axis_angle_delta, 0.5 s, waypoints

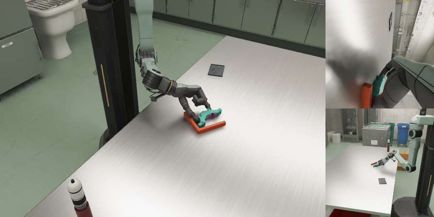R 464 -233 782, 76 -28 -59, 35 93 0, 45, tips 20 12 149, 20 100 150, 8 54 78, -13 50 69. Base. Camera 694 -1130 1542, -33 71 -63, 91 41 -1

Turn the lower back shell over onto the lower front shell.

position: 0.0 0.0 -0.1; rotation: 0.24 0.96 -0.13 0.1; gripper: 5.5; thumb: 0.0 -0.7 0.0; index: 0.0 0.4 0.0; middle: 0.0 0.0 0.0; ring: 0.0 0.0 0.0
base: 0.0 0.0 0.0
